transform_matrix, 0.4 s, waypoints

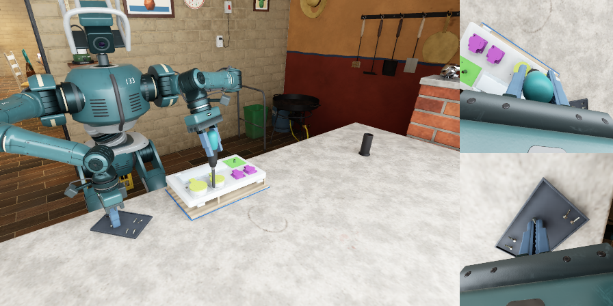R 465 -138 15, 0 0 -100, -100 -3 0, 2. L 545 161 197, 33 12 -94, 35 -94 1, 34. Base. Camera 1163 -209 530, -74 51 -43, 57 82 -1
right matrix: 0.031 -1.000 0.002 0.465 -1.000 -0.031 0.001 -0.138 -0.001 -0.002 -1.000 0.015; gripper: 0.002
left matrix: 0.877 0.351 0.329 0.545 0.331 -0.937 0.116 0.161 0.348 0.007 -0.937 0.197; gripper: 0.034
base: 0.000 0.000 0.000

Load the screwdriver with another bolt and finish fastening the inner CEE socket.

right matrix: 0.017 -1.000 0.010 0.465 -1.000 -0.017 0.001 -0.138 -0.001 -0.010 -1.000 0.013; gripper: 0.000
left matrix: 0.880 0.350 0.321 0.546 0.328 -0.937 0.122 0.162 0.344 -0.002 -0.939 0.192; gripper: 0.000
